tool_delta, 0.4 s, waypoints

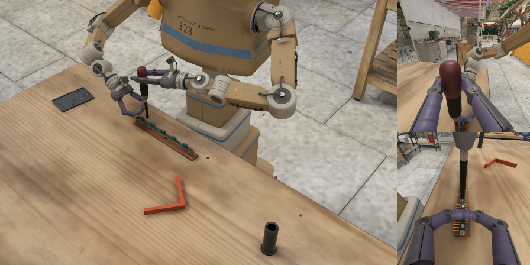R -236 1121 1350, 64 50 -58, -67 0 -74, 0, tips 0 -7 129, 0 4 129. L -210 934 1353, -89 9 44, 44 -3 90, 15, tips 0 -7 151, 0 -38 157. Base. Camera 1178, -1 67 74, 100 1 0

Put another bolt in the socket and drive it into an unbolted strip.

R500500500t500501499i500497497 L494499499500500500485t504450460i496564482
